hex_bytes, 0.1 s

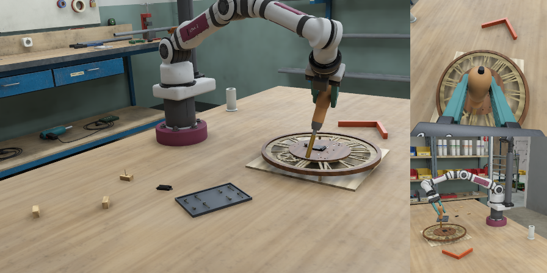R 290 259 1018, 20 74 65, 86 18 -47, 34. Camera 428, -2 31 95, 100 6 0

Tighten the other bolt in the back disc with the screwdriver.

8287F67DA800800800FDB
